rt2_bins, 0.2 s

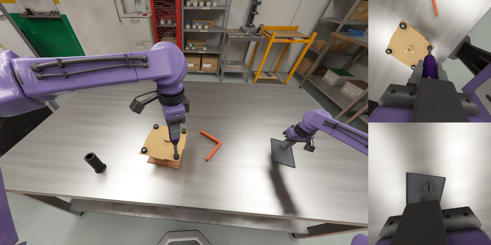R 509 -541 17, 13 -1 -99, -12 -99 0, 3. L 419 16 259, 0 0 -100, -97 -25 0, 34. Base. Head -3 45. Camera 131 -4 584, 71 -3 -71, -5 -100 0

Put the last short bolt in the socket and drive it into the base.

0 128 128 128 128 128 128 255 128 128 128 128 128 128 191 128 128 128 128 128
